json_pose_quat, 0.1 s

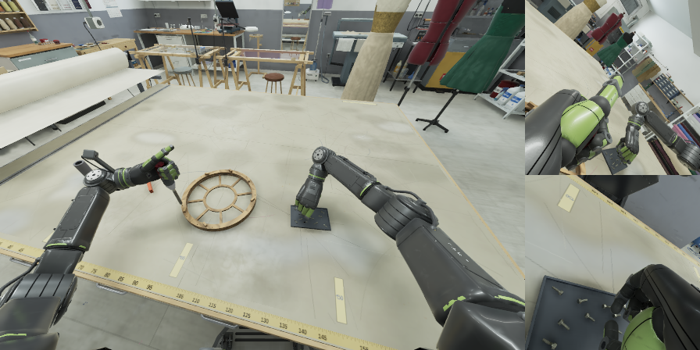R 472 -173 785, -7 3 -100, -88 47 8, 2, tips 17 35 106, 18 59 108, 7 44 74, -10 40 66, -21 39 60. L 481 260 994, -38 -92 -1, -92 38 -4, 0, tips 65 -96 79, 22 -36 69, 5 -34 69, -11 -34 69, -29 -46 76. Base. Head 0 45. Camera 105 2 1365, 70 0 -71, 0 -100 0
{"right": {"position": [0.472, -0.173, 0.785], "rotation": [0.020, 0.515, -0.856, -0.032], "gripper": 0.002, "thumb": [0.017, 0.035, 0.106], "index": [0.018, 0.059, 0.108], "middle": [0.007, 0.044, 0.074], "ring": [-0.010, 0.040, 0.066], "little": [-0.021, 0.039, 0.060]}, "left": {"position": [0.481, 0.260, 0.994], "rotation": [0.576, 0.385, -0.599, 0.401], "gripper": 0.000, "thumb": [0.065, -0.096, 0.079], "index": [0.022, -0.036, 0.069], "middle": [0.005, -0.034, 0.069], "ring": [-0.011, -0.034, 0.069], "little": [-0.029, -0.046, 0.076]}, "base": [0.000, 0.000, 0.000], "head": [0.001, 0.787]}

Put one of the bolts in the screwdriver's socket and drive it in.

{"right": {"thumb": [0.017, 0.034, 0.106]}, "left": {"position": [0.480, 0.260, 0.991], "rotation": [0.574, 0.386, -0.601, 0.400], "thumb": [0.064, -0.096, 0.079], "index": [0.022, -0.039, 0.065], "middle": [0.005, -0.037, 0.063], "ring": [-0.011, -0.036, 0.064], "little": [-0.029, -0.046, 0.074]}}
